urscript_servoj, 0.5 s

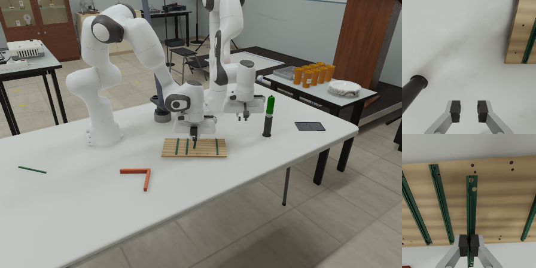R joints 10 22 31 141 -30 23 -75, 390 -23 67, 0 0 -100, 61 79 0, 4. L joints -61 -2 80 157 6 24 -200, 438 232 126, 0 0 -100, -55 -83 0, 22. Camera 1429 -676 786, -73 48 -49, 55 83 0
servoj([0.1735, 0.3877, 0.5432, 2.4533, -0.5273, 0.4063, -1.3116]) # right
rq_move(244) # right
servoj([-1.0581, -0.0431, 1.4045, 2.7346, 0.1103, 0.4123, -3.4839]) # left
rq_move(186) # left

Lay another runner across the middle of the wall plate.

servoj([0.2504, 0.4802, 0.4721, 2.4070, -0.6293, 0.3621, -1.2721]) # right
rq_move(242) # right
servoj([-1.0596, -0.0411, 1.4048, 2.7335, 0.1076, 0.4148, -3.4825]) # left
